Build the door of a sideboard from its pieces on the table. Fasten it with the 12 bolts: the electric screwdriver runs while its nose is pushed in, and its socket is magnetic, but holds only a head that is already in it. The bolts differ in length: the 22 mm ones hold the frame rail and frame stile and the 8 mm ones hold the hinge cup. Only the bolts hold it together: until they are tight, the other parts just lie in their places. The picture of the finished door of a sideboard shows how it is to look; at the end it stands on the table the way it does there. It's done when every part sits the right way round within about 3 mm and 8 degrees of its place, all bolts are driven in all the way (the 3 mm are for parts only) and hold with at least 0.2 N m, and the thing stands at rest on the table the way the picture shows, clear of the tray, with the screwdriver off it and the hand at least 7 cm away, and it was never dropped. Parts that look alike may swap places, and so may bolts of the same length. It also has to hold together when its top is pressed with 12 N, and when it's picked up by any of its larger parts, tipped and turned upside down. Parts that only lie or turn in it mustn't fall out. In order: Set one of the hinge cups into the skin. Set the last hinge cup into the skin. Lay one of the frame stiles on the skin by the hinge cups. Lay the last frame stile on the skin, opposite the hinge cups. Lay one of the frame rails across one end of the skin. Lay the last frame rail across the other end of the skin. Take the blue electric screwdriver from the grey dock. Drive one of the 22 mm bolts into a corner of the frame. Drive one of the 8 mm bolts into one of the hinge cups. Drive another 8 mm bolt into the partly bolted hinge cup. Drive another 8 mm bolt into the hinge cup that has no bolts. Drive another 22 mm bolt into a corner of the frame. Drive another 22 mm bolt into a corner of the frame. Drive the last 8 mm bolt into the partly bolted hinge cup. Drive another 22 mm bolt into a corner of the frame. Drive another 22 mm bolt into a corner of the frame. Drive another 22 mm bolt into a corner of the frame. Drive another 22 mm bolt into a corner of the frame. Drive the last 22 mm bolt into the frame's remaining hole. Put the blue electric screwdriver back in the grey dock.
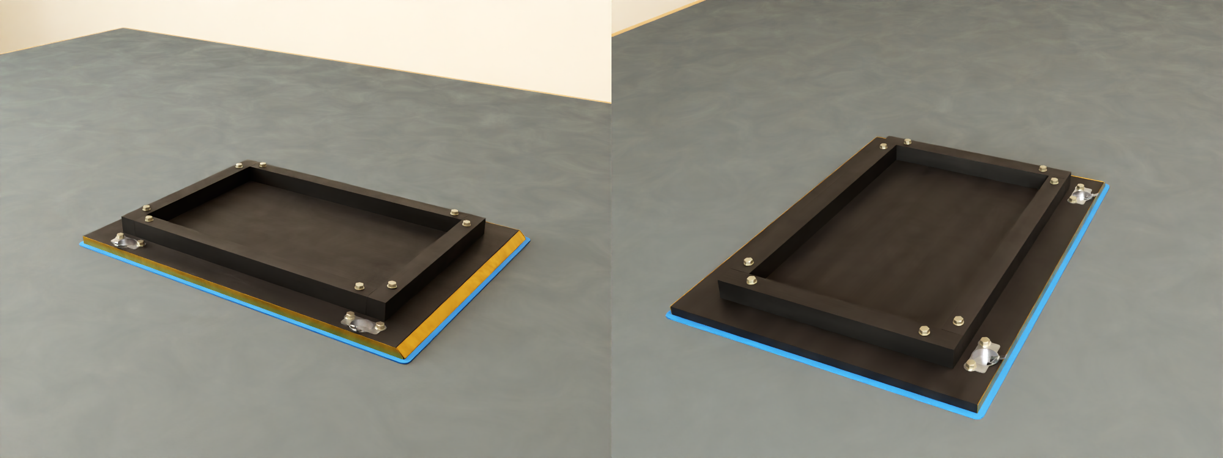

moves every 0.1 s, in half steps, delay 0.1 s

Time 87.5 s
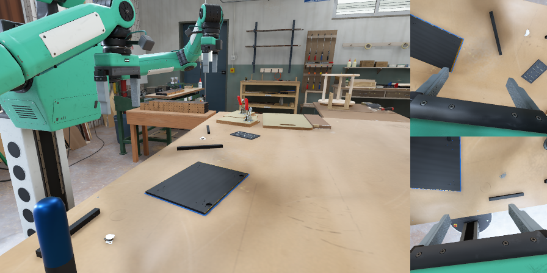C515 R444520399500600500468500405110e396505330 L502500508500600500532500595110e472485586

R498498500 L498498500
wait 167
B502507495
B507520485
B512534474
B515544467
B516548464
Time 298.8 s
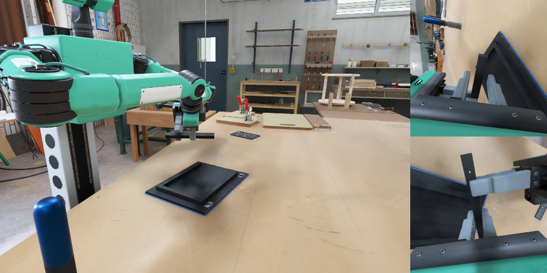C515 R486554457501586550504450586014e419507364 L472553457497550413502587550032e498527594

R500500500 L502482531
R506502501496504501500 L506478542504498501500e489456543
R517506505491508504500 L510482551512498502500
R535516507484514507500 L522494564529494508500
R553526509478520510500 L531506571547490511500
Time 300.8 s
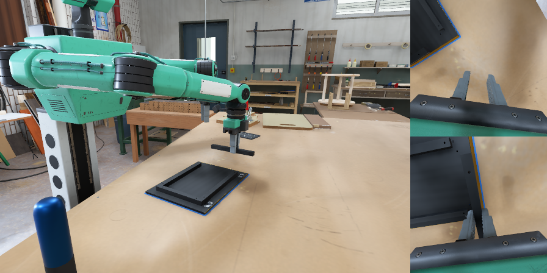C515 R524571463500600500554500584014e450499408 L497551509500600500470500595032e500497601

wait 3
R492502498
R486506499
R476514499
R465524499
R457534502
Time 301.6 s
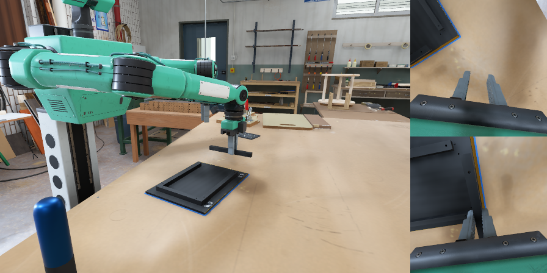C515 R521573463500600501554499584014e450500406 L497551509500600500470500595032e500497601

R451542502
R459544500
R478542500
R490532498
R494522499
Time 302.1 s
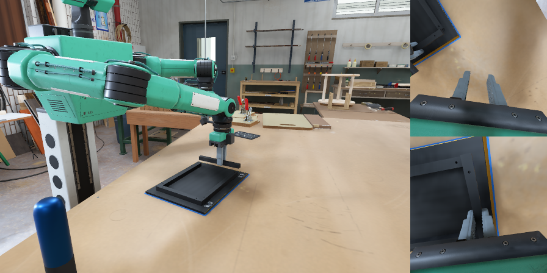C515 R512584463500600501554499584014e447505401 L497551509501600500470500595032e500497601

R496510497500502500500
R496504497
hold
hold
hold
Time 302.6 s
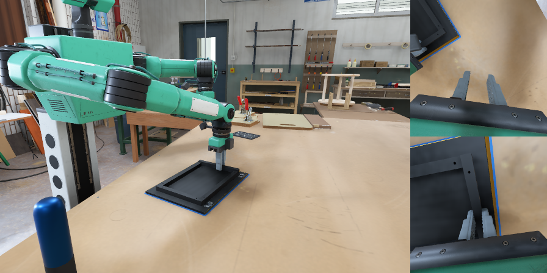C515 R511588463500600501554500584014e447507401 L497551509500600500470500595032e500497601

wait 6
R496500497
R496500497498500500500
R496502497
R496502497
R496502497
R498502498
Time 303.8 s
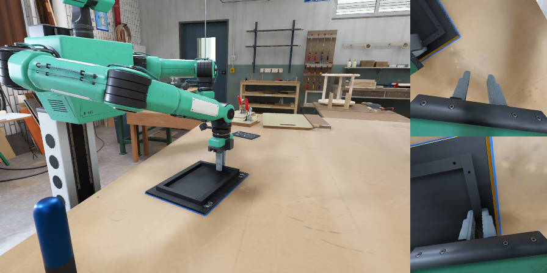C515 R511588463500600500554500584014e447507401 L497551509500600500470500595032e500497601

hold
R498498502
R496498501
R494498501
R494498501
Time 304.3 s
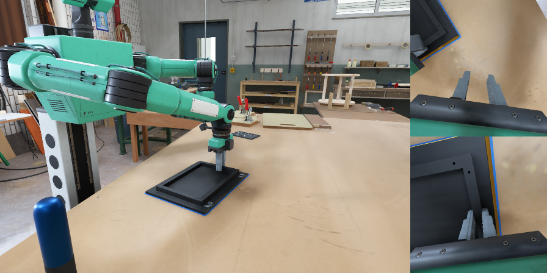C515 R511589463500600500554500584014e447508401 L497551509500600500470500595032e500497601

R492498498
L496498499
R493500496
R495500495
R497500495
R496500497
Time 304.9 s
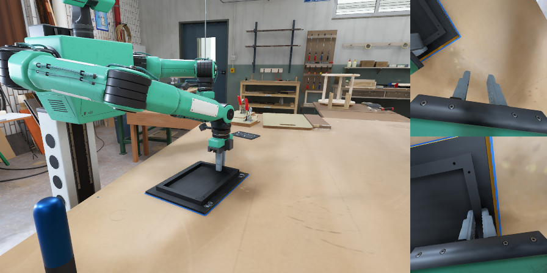C515 R511589463500600500554500584014e447508401 L497552509500600500470500595032e500497601

R496502499
hold
hold
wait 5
R496500497500500500515
R496500497500500500513
